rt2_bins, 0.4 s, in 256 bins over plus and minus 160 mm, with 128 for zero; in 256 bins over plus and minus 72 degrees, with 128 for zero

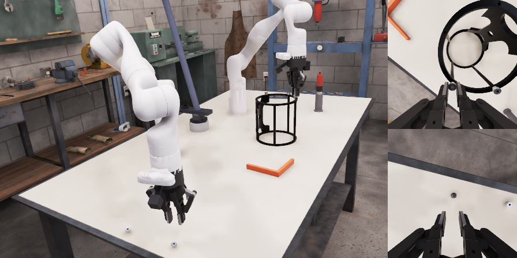R 431 -778 89, -1 7 -100, -97 -24 -1, 26. L 488 23 232, 0 0 -100, -71 71 0, 15. Camera 917 -1345 588, -54 77 -34, 83 55 -8

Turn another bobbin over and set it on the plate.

0 129 114 105 123 127 135 179 128 128 128 128 128 128 230
